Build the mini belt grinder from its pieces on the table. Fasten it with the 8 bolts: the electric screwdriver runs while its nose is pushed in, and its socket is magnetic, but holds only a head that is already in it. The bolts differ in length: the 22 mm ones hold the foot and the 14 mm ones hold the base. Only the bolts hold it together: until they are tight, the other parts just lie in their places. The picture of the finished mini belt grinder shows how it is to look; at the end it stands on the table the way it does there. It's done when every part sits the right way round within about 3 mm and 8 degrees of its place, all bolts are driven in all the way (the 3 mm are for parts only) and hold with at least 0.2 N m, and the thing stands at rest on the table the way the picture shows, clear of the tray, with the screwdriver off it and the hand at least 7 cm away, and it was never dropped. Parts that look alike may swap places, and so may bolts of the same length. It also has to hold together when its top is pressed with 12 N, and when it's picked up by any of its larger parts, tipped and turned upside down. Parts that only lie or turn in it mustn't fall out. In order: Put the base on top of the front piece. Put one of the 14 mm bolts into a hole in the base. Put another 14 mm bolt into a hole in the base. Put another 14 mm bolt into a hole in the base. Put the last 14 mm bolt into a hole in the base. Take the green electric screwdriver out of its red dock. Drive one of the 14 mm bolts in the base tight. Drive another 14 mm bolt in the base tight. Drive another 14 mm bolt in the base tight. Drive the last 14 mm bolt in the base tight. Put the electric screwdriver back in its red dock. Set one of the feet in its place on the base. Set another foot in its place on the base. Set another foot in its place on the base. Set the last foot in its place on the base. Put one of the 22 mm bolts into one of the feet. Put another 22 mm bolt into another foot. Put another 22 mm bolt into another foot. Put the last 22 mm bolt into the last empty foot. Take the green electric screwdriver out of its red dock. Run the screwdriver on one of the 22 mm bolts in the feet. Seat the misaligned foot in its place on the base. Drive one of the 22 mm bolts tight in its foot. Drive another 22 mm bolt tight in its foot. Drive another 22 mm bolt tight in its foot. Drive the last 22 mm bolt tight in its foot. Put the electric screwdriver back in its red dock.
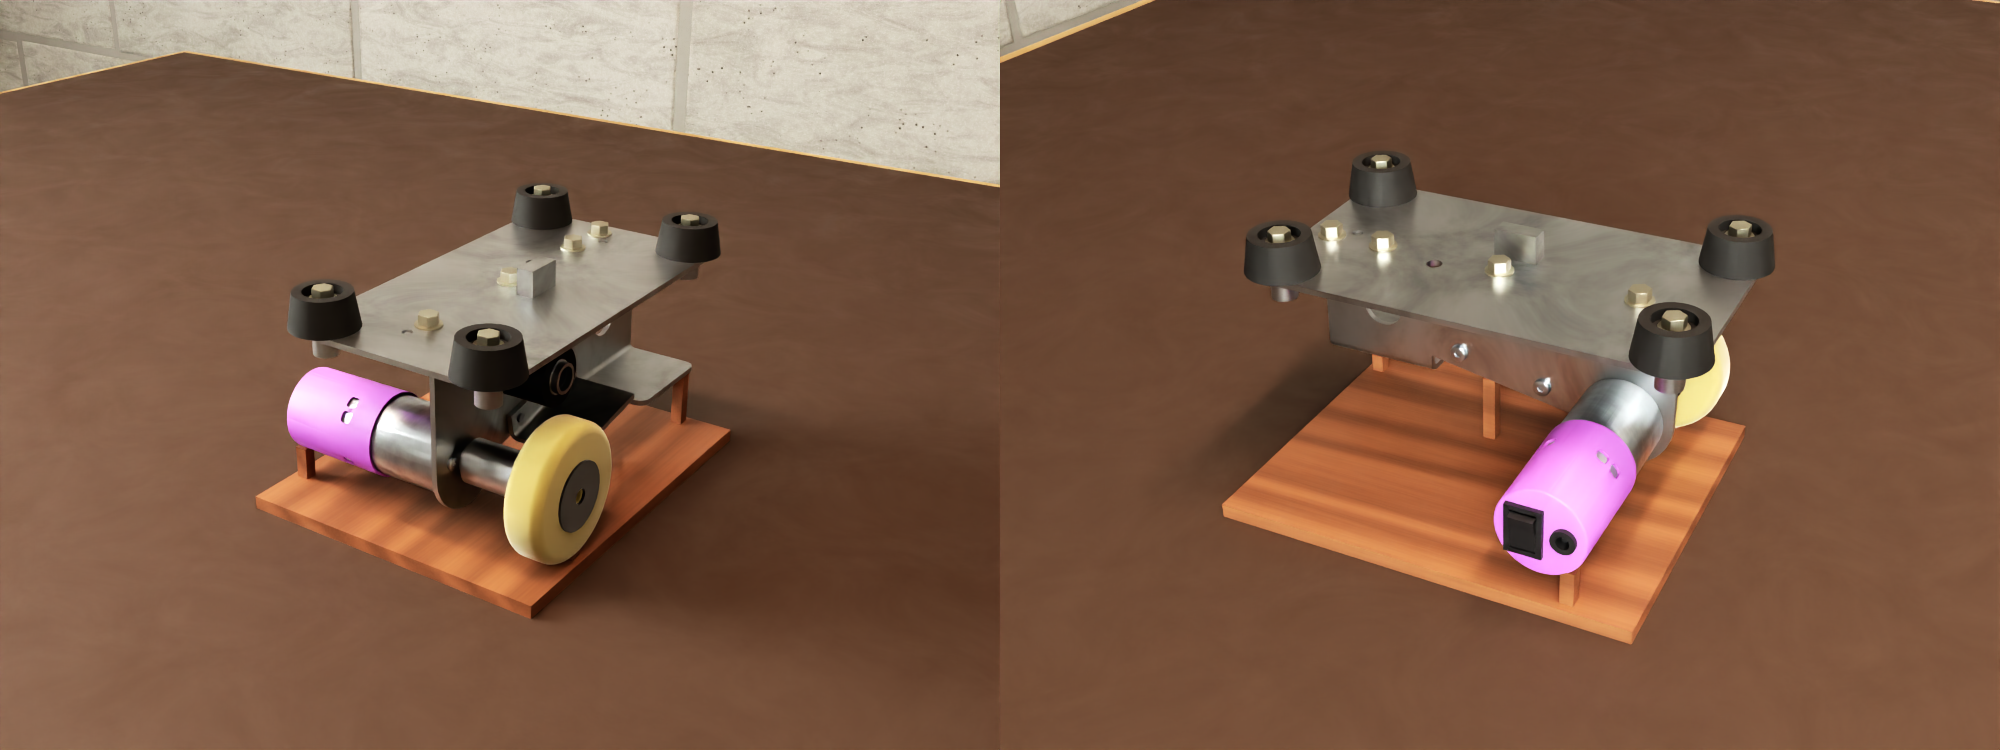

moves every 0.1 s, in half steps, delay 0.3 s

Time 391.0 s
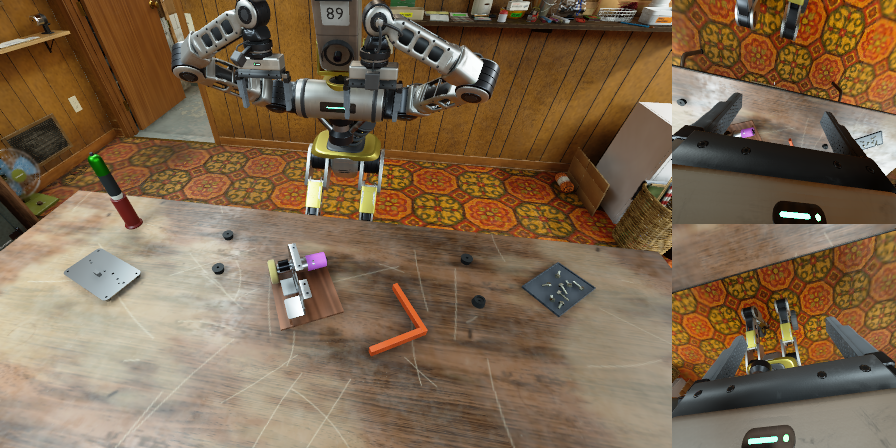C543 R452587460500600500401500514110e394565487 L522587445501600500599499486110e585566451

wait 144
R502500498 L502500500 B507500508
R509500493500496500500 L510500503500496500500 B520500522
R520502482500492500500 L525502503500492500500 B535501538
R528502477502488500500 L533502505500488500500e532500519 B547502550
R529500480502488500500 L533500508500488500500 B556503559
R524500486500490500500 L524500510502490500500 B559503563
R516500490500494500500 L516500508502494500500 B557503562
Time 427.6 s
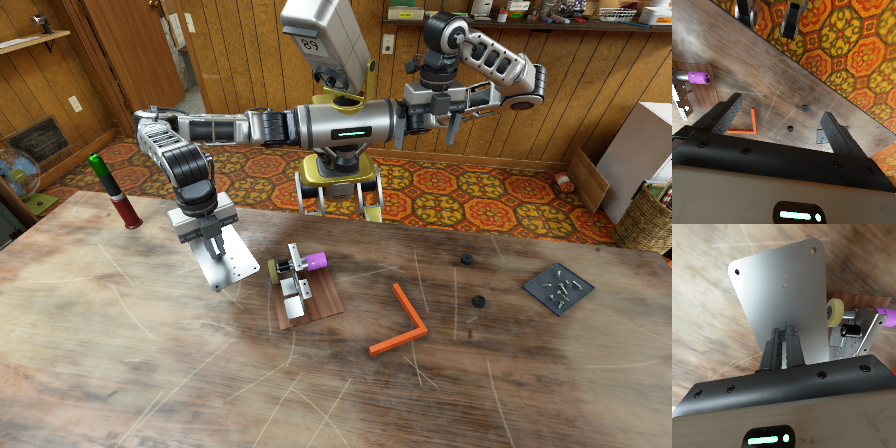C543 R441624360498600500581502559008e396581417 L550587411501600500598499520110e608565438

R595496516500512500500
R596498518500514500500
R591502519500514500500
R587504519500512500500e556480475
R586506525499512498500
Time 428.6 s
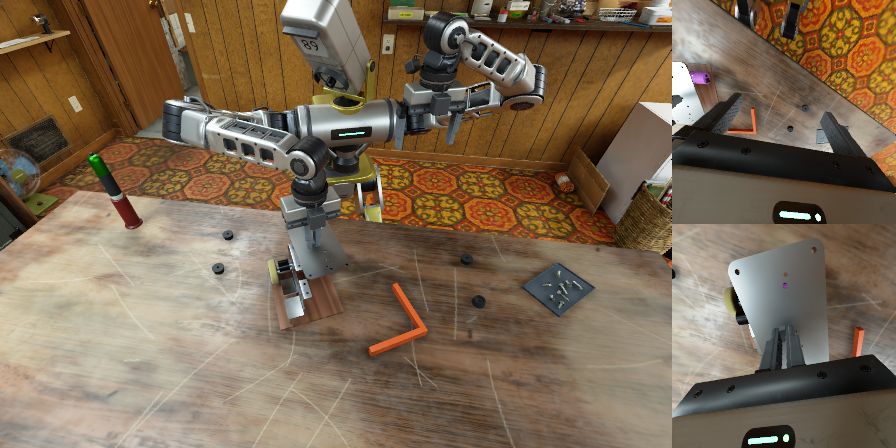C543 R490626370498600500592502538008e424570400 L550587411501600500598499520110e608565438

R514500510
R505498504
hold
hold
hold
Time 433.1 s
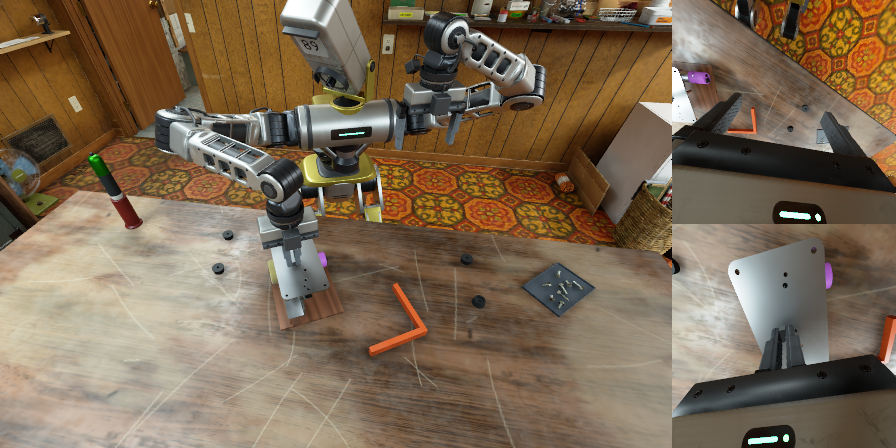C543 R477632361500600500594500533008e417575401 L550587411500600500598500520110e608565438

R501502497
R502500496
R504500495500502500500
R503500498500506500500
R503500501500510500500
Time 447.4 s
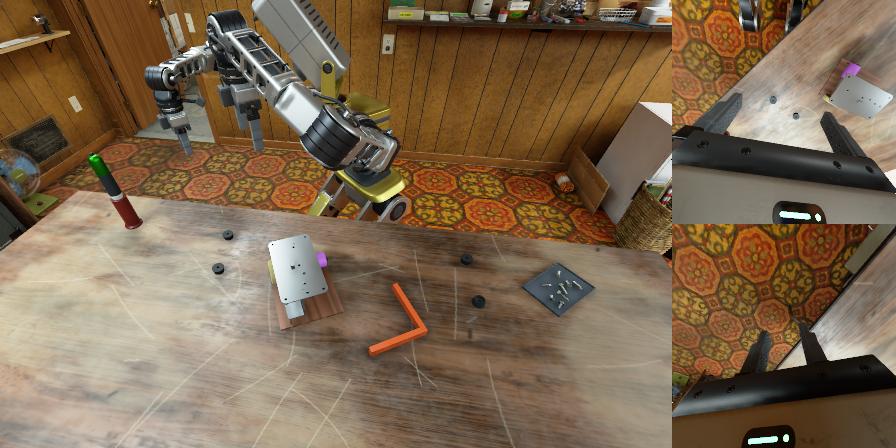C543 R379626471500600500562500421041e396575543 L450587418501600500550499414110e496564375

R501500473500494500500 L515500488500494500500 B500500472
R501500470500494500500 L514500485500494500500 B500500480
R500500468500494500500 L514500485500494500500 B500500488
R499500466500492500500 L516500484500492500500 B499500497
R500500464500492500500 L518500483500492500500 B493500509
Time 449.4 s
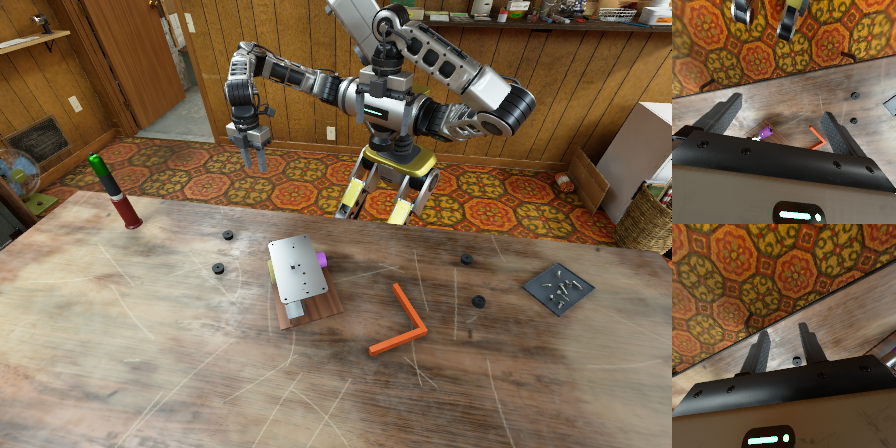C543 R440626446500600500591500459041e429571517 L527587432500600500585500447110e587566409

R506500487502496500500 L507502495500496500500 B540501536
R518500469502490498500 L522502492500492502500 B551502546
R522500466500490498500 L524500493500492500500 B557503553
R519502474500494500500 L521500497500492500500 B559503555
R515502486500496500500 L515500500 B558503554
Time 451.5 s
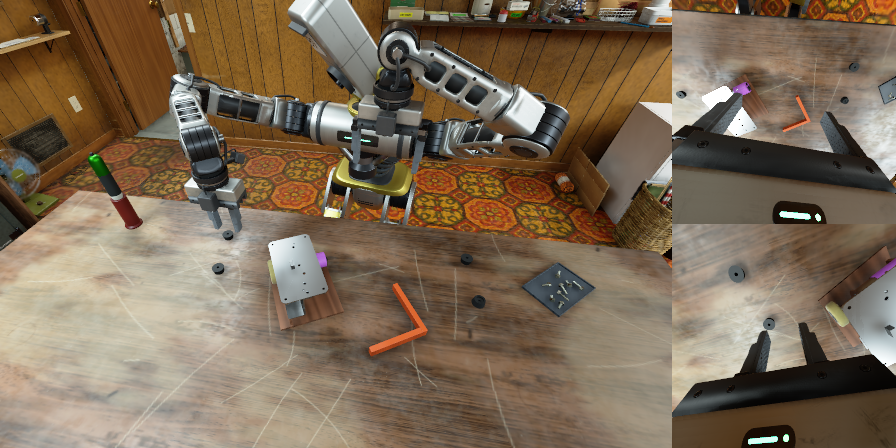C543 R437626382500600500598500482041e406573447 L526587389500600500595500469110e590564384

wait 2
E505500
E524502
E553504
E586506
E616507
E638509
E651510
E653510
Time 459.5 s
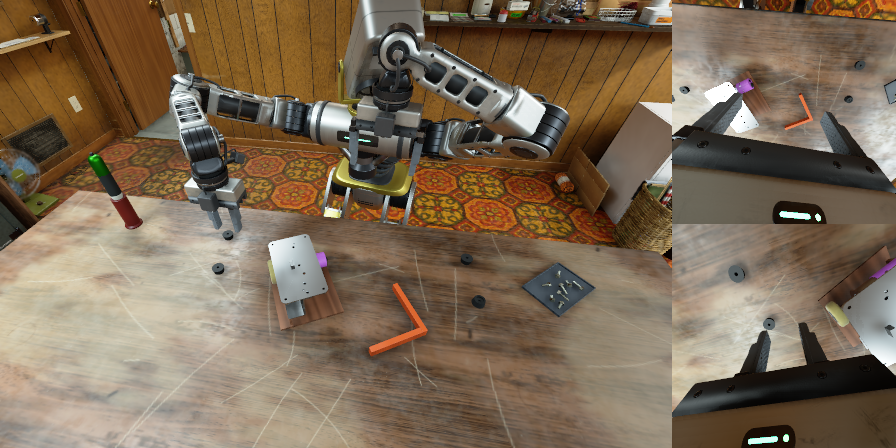C543 R437626382500600500598500482041e406573447 L523588388497600498596503470110e590565383

L451500458480490531500e510506500
L448494453479490534500
L447486449476490538500
L444478446471494541500e515510499
L443468448469496543500
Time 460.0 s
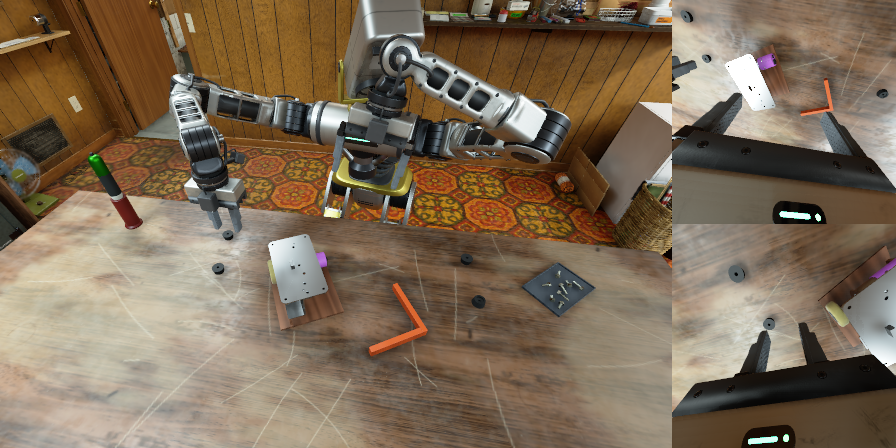C543 R437626382500600500598500482041e406573447 L513589379476596483595519477110e591567383

L443456450466500546500
L444448454464504548500e516514499
L446438463461508549500
L450426476458512549500e518514502
L455422493456518548500
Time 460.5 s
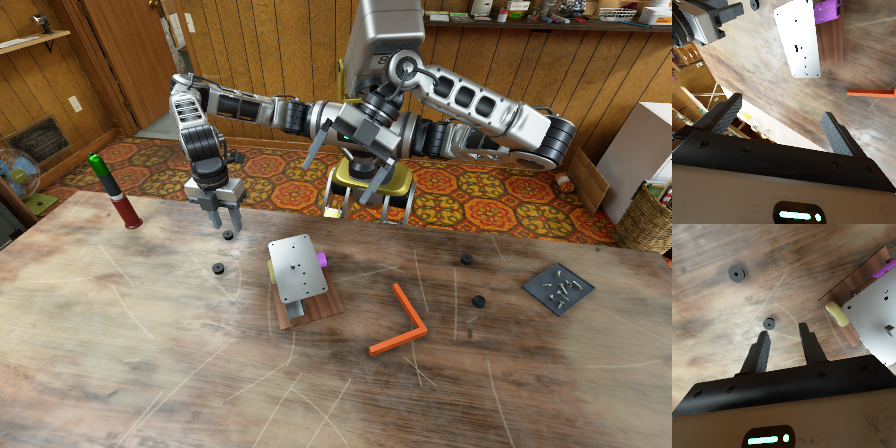C543 R437626382500600500598500482041e406573447 L498582365445573459584548473110e595570382

L461418512454526546500e520516500
L469420533452532543500e522516502
L477428554451536539500e522518502
L483438572448540534500e518520502
L490446580445542528500e516514501
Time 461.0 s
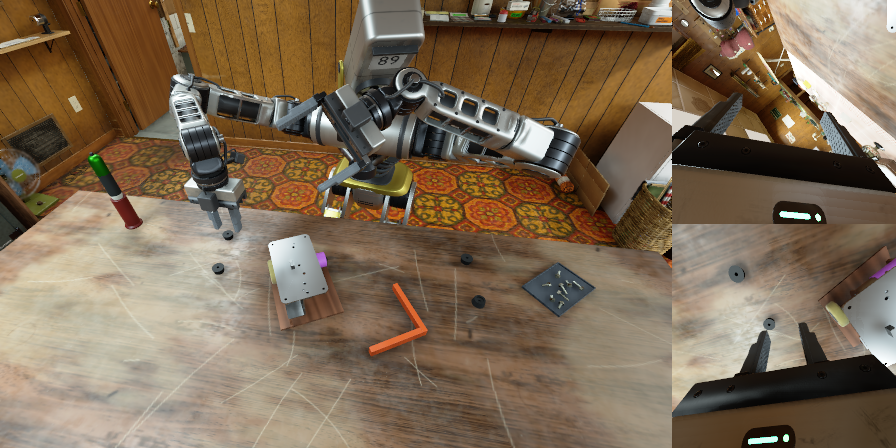C543 R437626382500600500598500482041e406573447 L486565360419529449556562446110e599574382

L495458576443542521500e512508502
L498470571438540512500
L501492566436538505500
L505514564435536499500e505500503
L510544559437536489500e505498503
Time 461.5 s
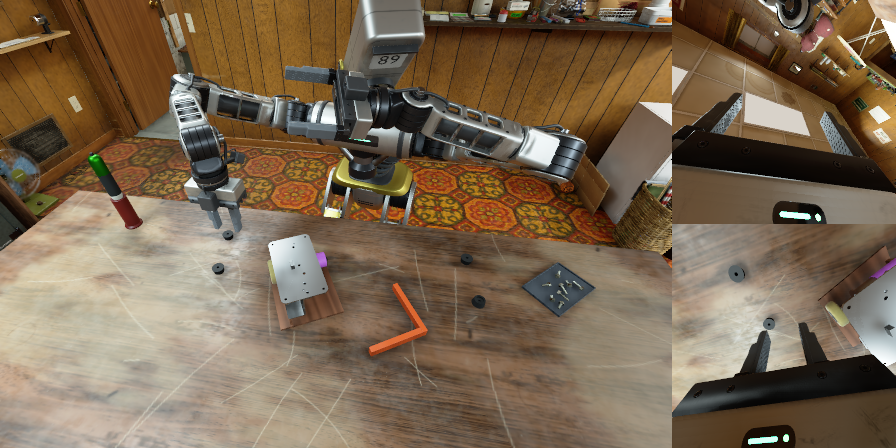C543 R437626382500600500598500482041e406573447 L481547378403480485508533406110e604578383

L514568550439534480500e505496505
L519588537440532472500e505496505
L525606517442528466500
L535614499443524460500e504494503
L543618480448522455500
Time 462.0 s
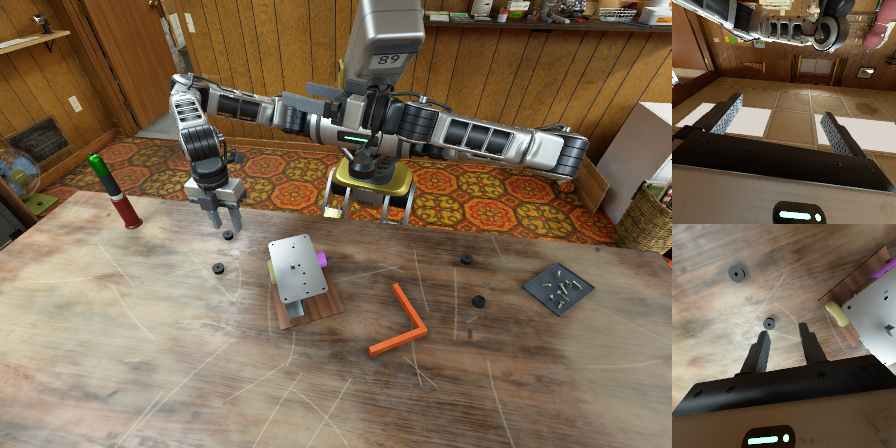C543 R437626382500600500598500482041e406573447 L482551393404486525478481404110e605577384

L552618464453516452500e502496502
L561614451455512450500
L569604441458508447500e501496504
L577592434462506445500
L581580431468502447500e502494502
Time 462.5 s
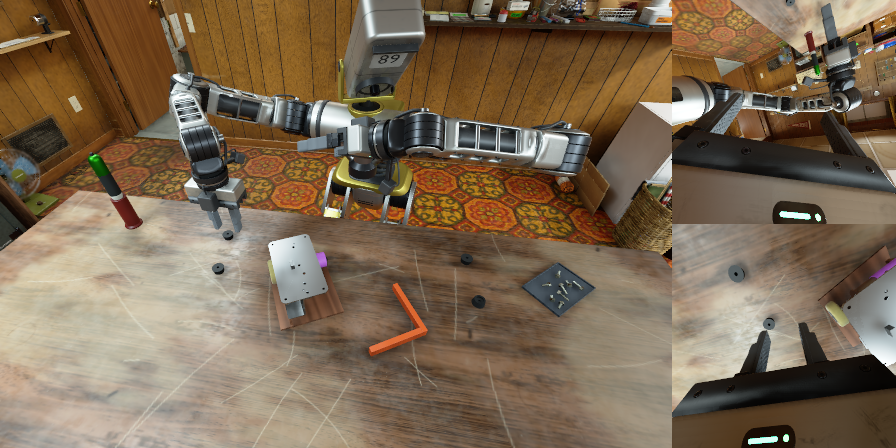C543 R437626382500600500598500482041e406573447 L493584393419542541442452435110e606576385

L585566433471498449500
L586554436475496452500e502496502
L584542439477494454500
L579532444480494459500
L573522453483494462500e500498502
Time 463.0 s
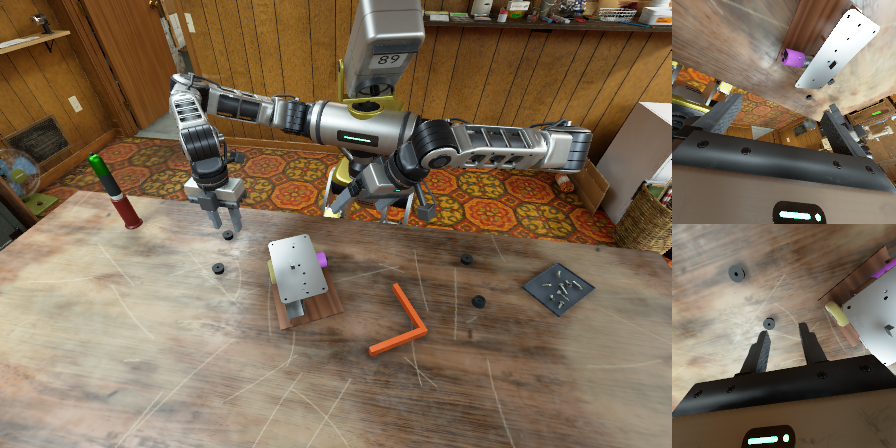C543 R437626382500600500598500482041e406573447 L514607375452585523419467451110e607575386

L565514462486492467500
L555508468489492471500
L546504475492494478500
L537504481493496482500
L525502487496496487500e500504498
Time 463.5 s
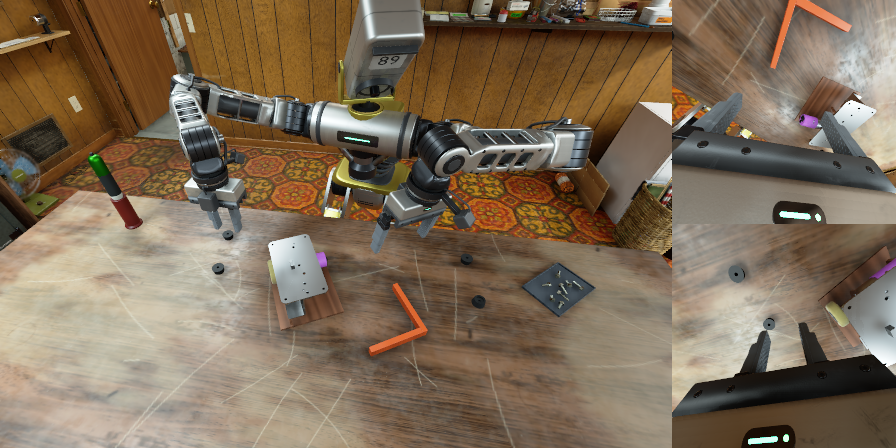C543 R437626382500600500598500482041e406573447 L535616361485599506414490450110e608574387

L514500493497498493500
hold
hold
hold
hold
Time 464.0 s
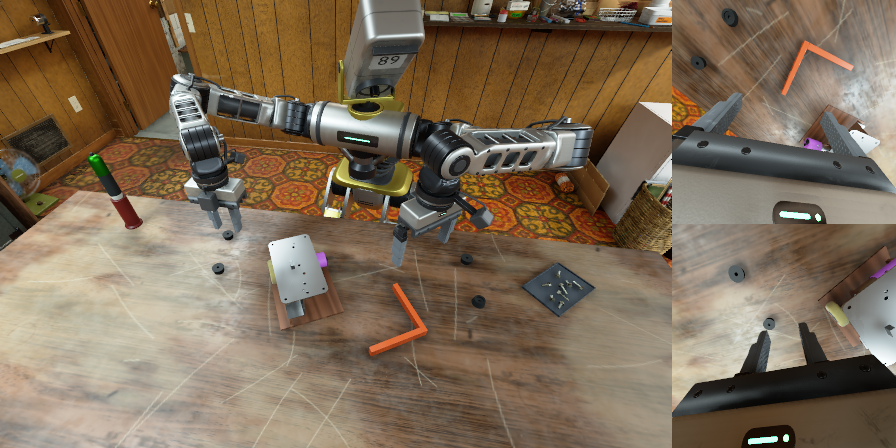C543 R437626382500600500598500482041e406573447 L543616357500600500415500447110e608574387

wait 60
R497498505 L504500493500496500500
R493492513500502500500 L510500482500492500500
R487486526500506500500 L525502466500484500500
R481480543500508500500 L543504448500474500500
R474478560500510500500 L559508439500466500500
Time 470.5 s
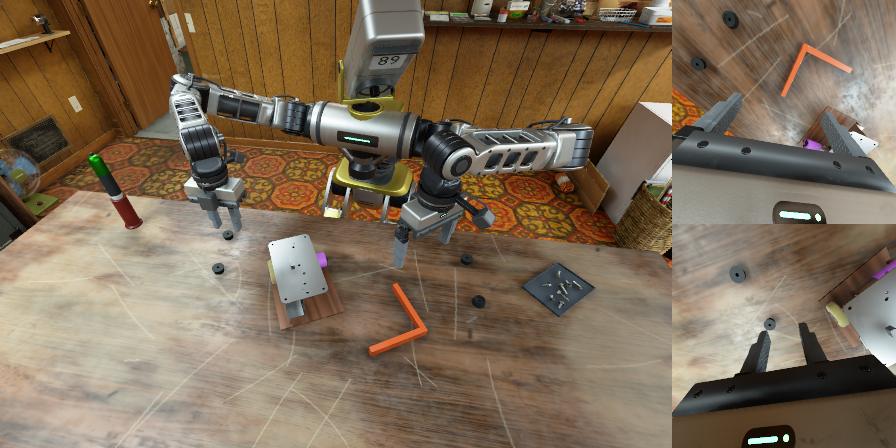C543 R437625383500600500598500482041e406573447 L544616355500600500416500445110e608574387

R467478571500510500500 L570508439500464500500
R467482571500510500500 L581512443500462500500
R470486565502510500500 L592516447500458498500
R477492553502510500500 L600520457498456498500
R487496534 L602518470498458500500e538516524
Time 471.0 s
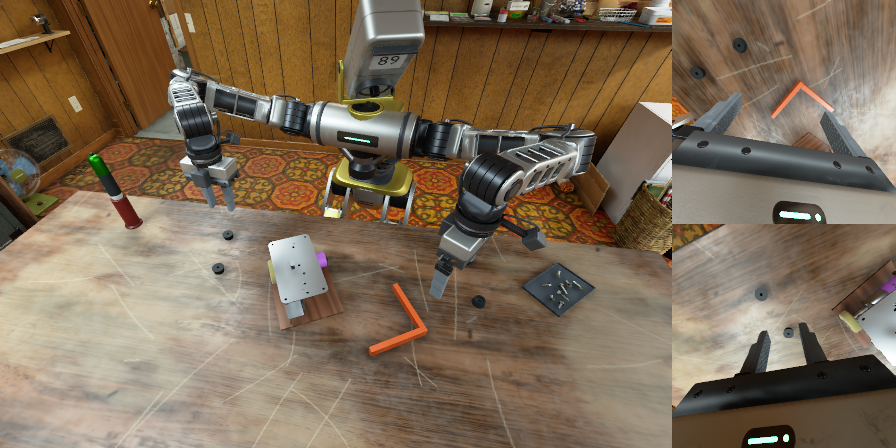C543 R430620397500600499596500474041e400574460 L558618341499600500434500425110e611577387

R493498517 L601520484500460500500
L599522495500460500500
R500500502 L599526506500460498500
L601526516498458498500
L601528526498458500500
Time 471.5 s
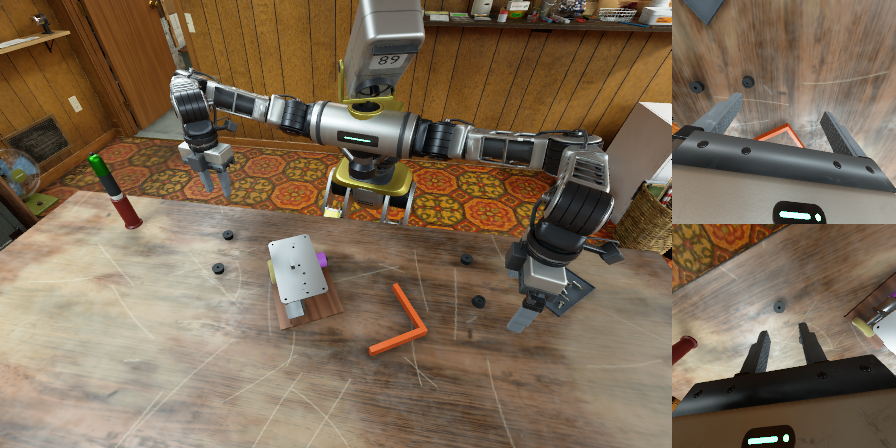C543 R426618407500600500595500469041e397577471 L585623333499600501468500405110e620582392

R500500498500502502500 L599530536500458500500
L595534546502458500500
R500500500500500500500 L589538555500458498500
L579542565500458498500
L567544575500458500500
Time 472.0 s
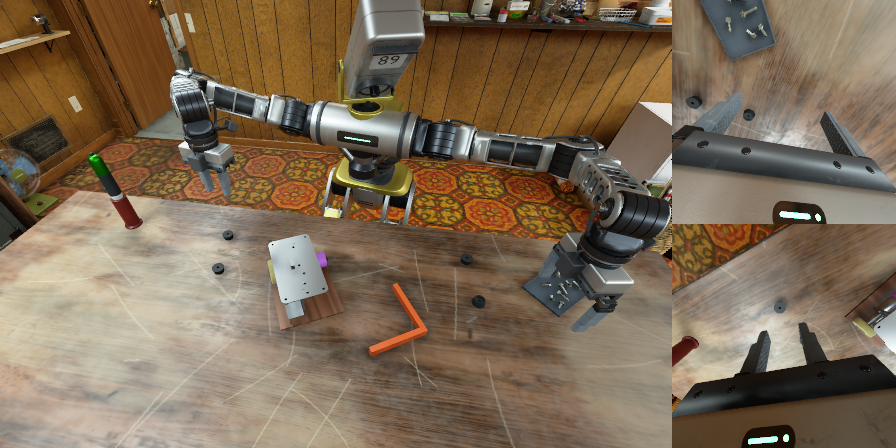C543 R426618407499600500595501468041e397577471 L612631339500600500507500400110e633592404

L552540574500460500500
L539536569502466500500e516556564
L526526552502476500500
L515520536500484500500
L508510520500490498500e504504521
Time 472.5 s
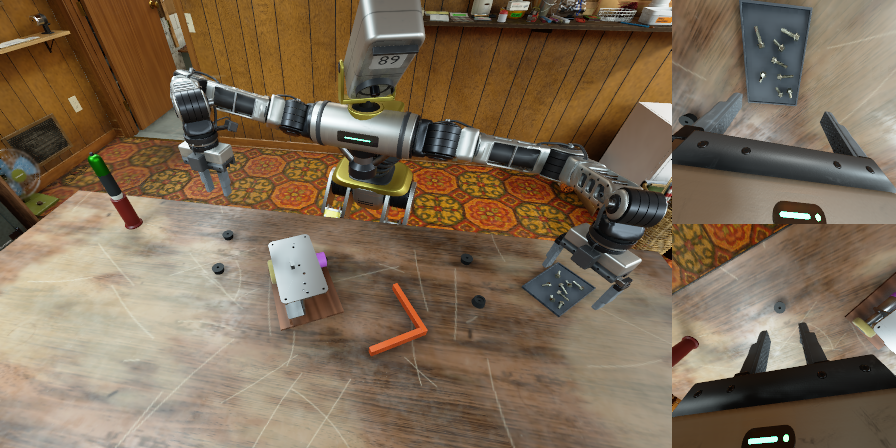C543 R426618407500600500595500468041e397577471 L630642358500600500544500410110e643607424

L502504509
hold
hold
hold
hold
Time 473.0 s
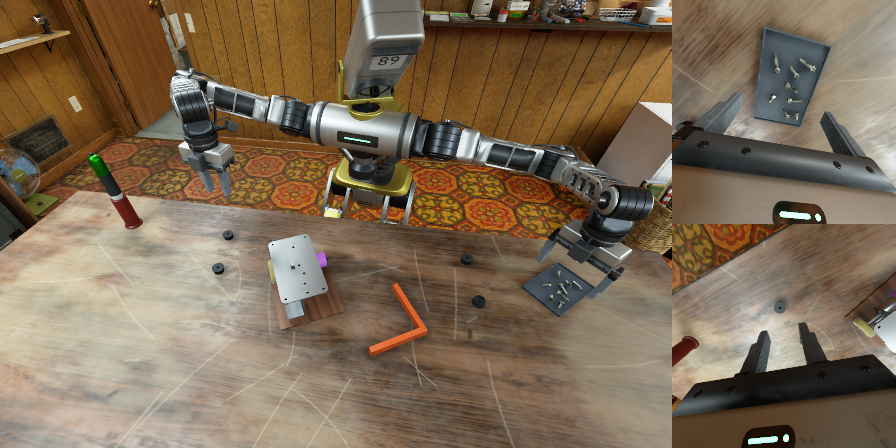C543 R426618407500600500595500468041e397578471 L633645364500600500553500415110e644613432

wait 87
L500502500500504502500
L502502502499514504500
L501504506496528507460e503496515
Re502492502 L500508510495546513460
L500512512494556517460
L498516510496556518460
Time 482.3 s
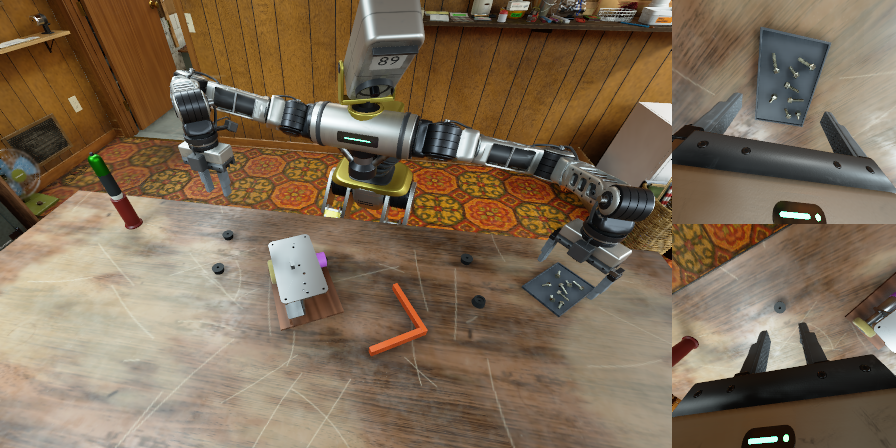C543 R426618407500600500595500468041e397577471 L633646365498600499547500412107e644613433

L498518510497546516460
L498514508498530510486
L499508504499514504500
hold
L500500500
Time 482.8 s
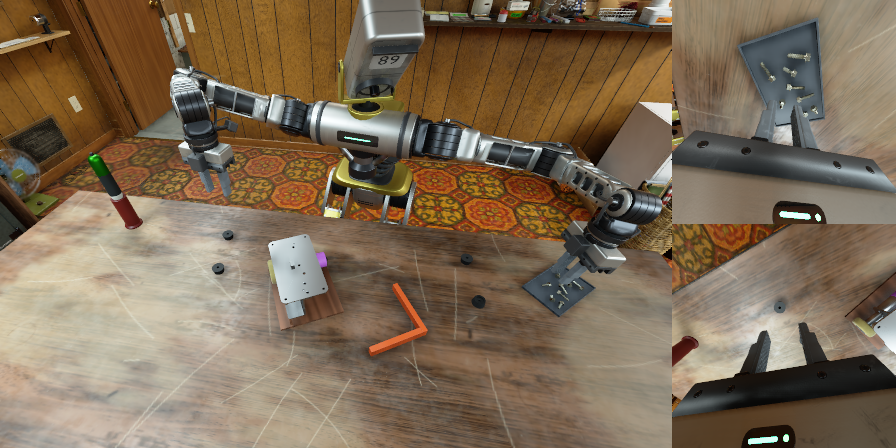C543 R426618407500600500595500468041e397576471 L633649367484599500506501400022e645613437

hold
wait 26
L500502500500500500497
L500504500
L498508498
L496516497500498500500
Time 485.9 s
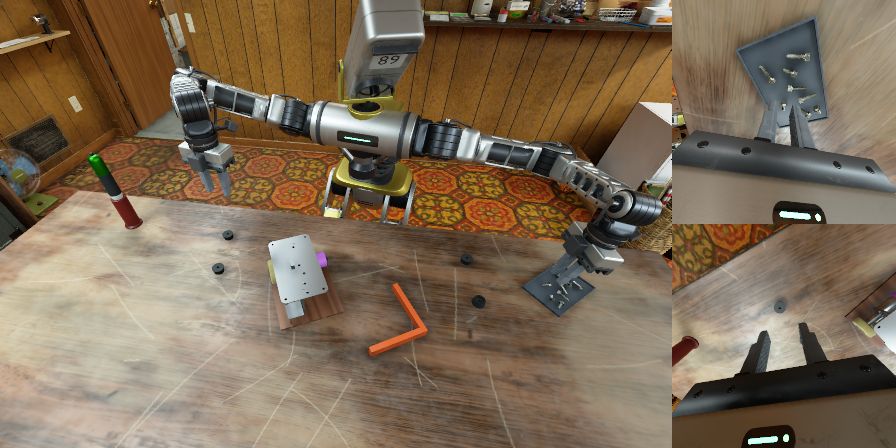C543 R426618407500600500595500468041e397576471 L633650368483598500500500400018e645613438

L496522499
L498524502500498500500
L498520502
L498516502
L496514499
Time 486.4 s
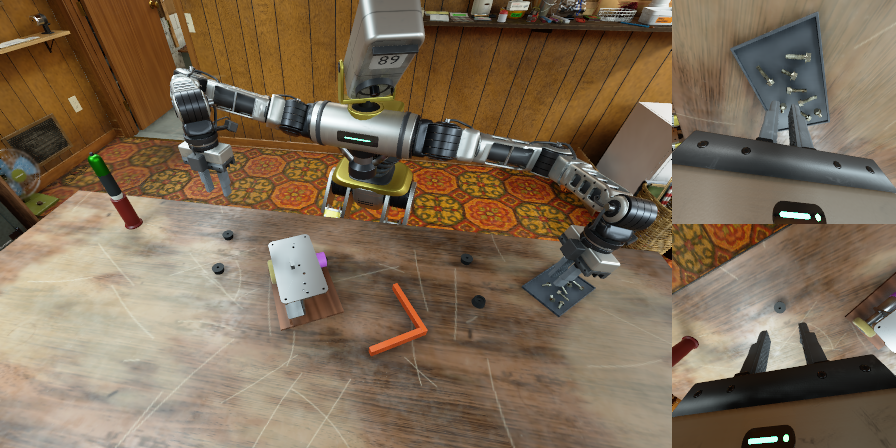C543 R426618407500600500595500468041e397577471 L632653367483598500501500400015e645613438

L498510500
L498506498
L500504500
hold
L500504500500500500486
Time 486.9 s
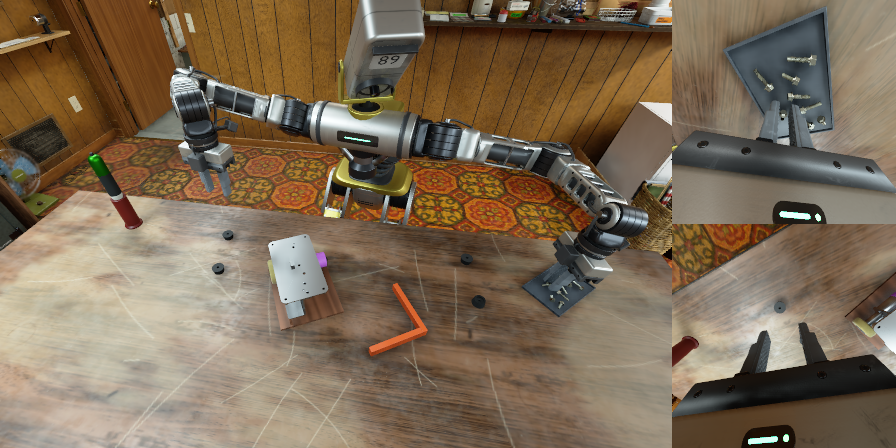C543 R426618407500600500595500468041e397576471 L631657368483598500501500400015e645613439

hold
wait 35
L500500500
L500496500
L500488500500502500500
L494480501500506498500
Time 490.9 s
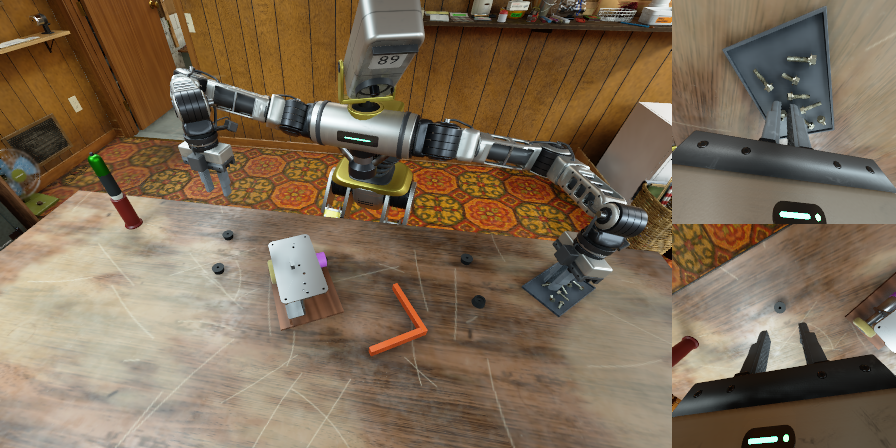C543 R426618407500600500595500468041e397576471 L631657368483599500501500400011e645613439

L478470500499516494500
L457464500498530487500
L437462498499542484500
L421464498498550479500
L409468498496556479500
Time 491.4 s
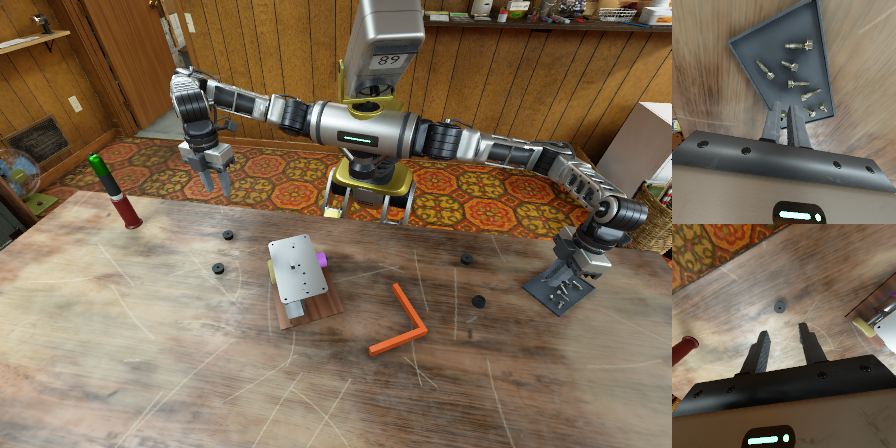C543 R426618407500600500595500468041e397576471 L628652368486599501493499400011e645612438

L403470495492560478500
L405474493490558480500
L409474494489556482500
L405476493487558483500
L400480492483560484500
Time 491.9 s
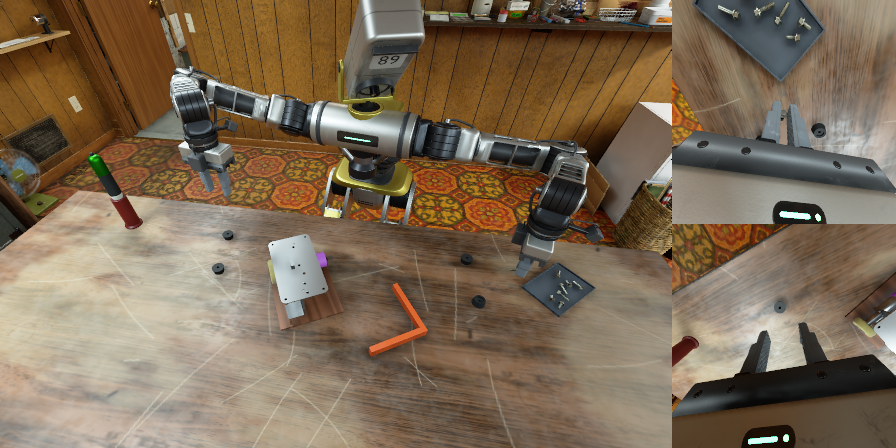C543 R426618407500600500595500468041e397576471 L608644367504600499450501413011e643606426

L395482493480560486500e466462436
L395484493482558488500
L394484491479558492500
L392486488479560494500
L392484488476558495500e449464447
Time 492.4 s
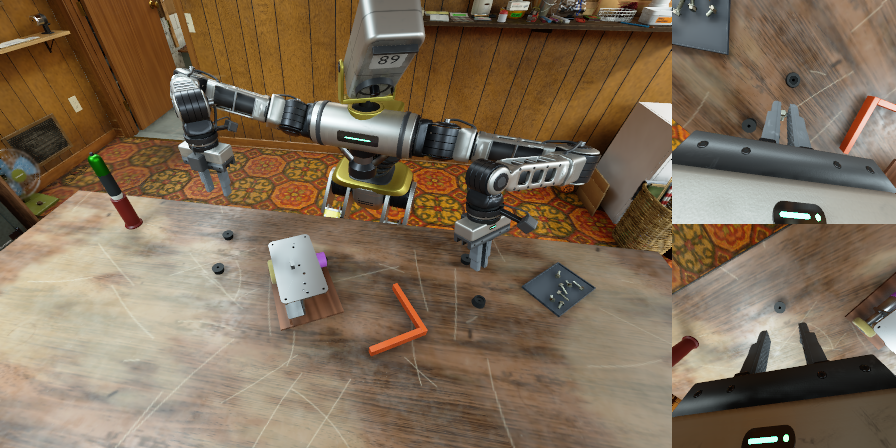C543 R426618407500600500595500468041e397576471 L582638365516597479413504451011e637597409

L392484490476558499500
L389482492477560502500
L387484492477560503500
L387484492476558505500e455484469
L389484494478558508500
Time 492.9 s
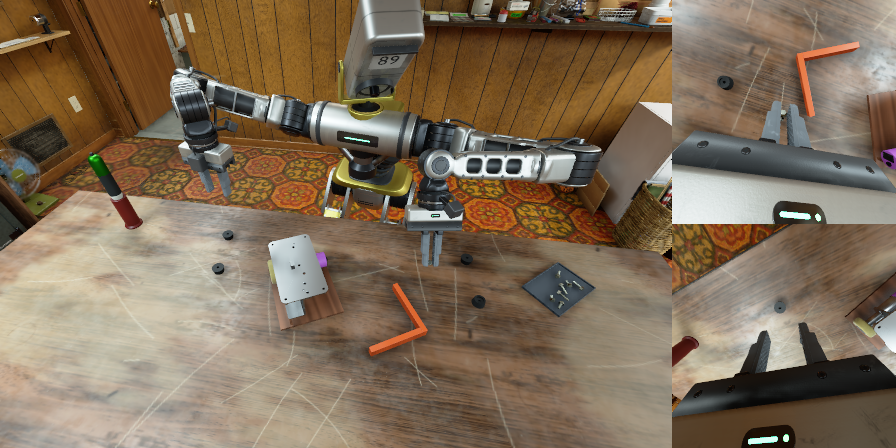C543 R426619407500600500595500468041e397577471 L553634363503589454400505503011e623588393

L385480493477560512500
L381480494478560516500e466504475
L382482497482558517500
L385484501482558517500
L384488501484558519500e467518479
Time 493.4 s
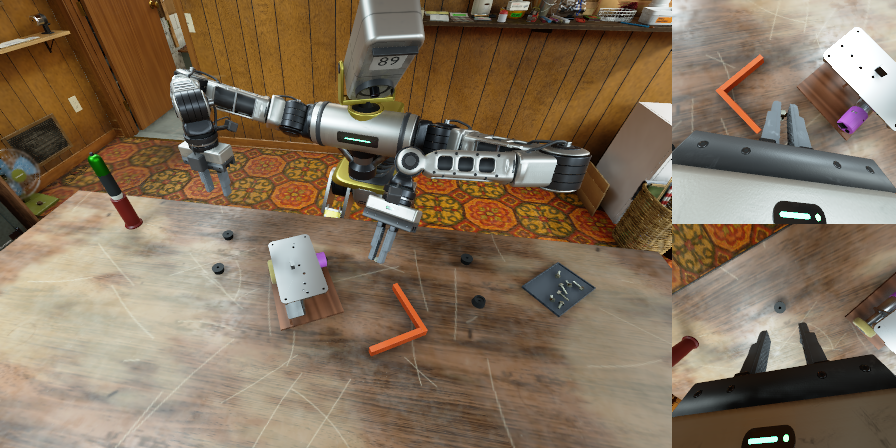C543 R426618407500600500595500468041e397577471 L522629361470577444416507554011e611585384

L388488500487556522500
L408492502490548518500
L434496503493536515500
L459500500496522511500
L480504496497512505500
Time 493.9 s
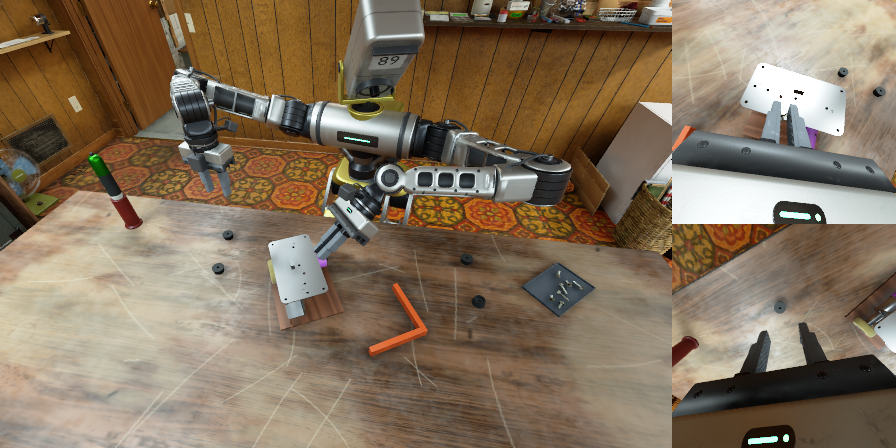C543 R426618407500600500595500468041e397577471 L488626362429560463458507591011e600588378

hold
hold
L500500498
hold
hold
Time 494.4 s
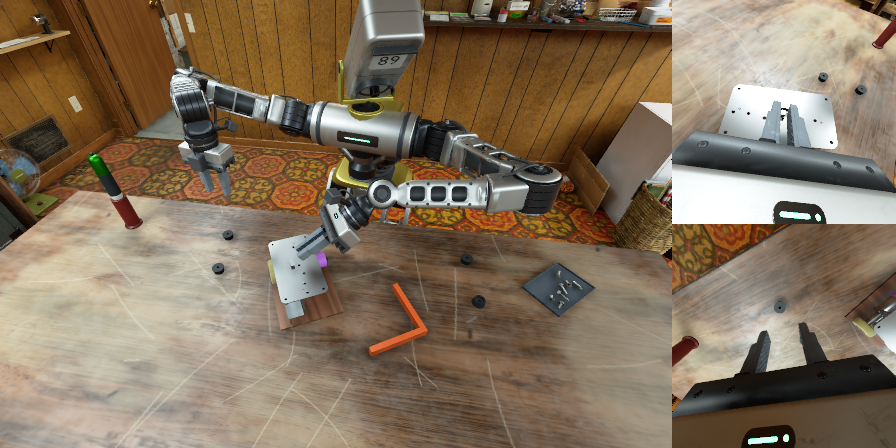C543 R426618407500600500595500468041e397577471 L481626362421554472472508596011e596591376

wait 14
L496502499
L493508496e494498499
L491514494
L489518494
L493516496
L496510497
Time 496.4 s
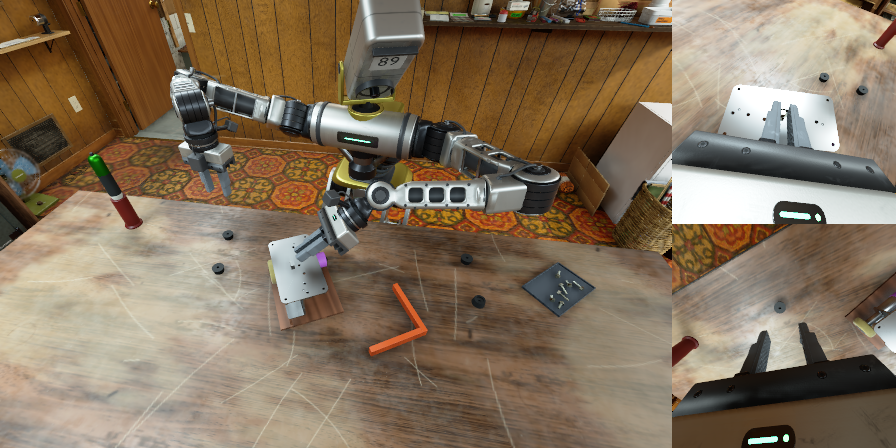C543 R426619407500600500595500468041e397577471 L480627362421554472472508596011e595591375

hold
L500504500
L500504500
L502504502
L500504502
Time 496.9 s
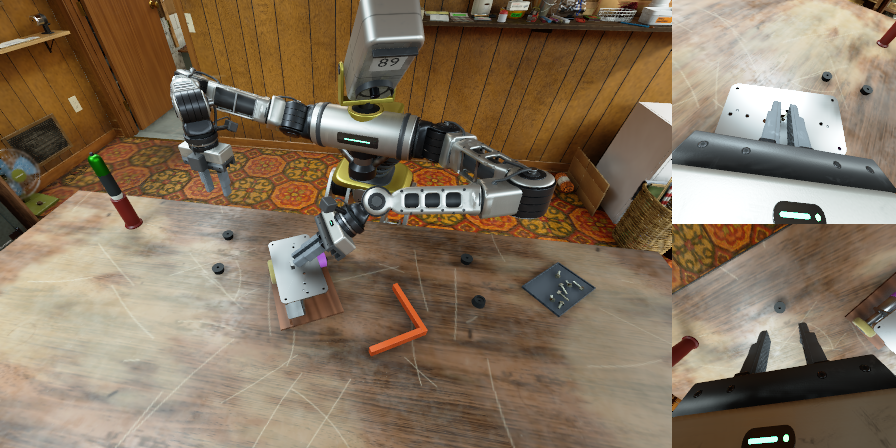C543 R426618407500600500595500468041e397577471 L478630361421554472472508596011e594593375

L497504504
L496504501
L496500497
L499500496
L501500494
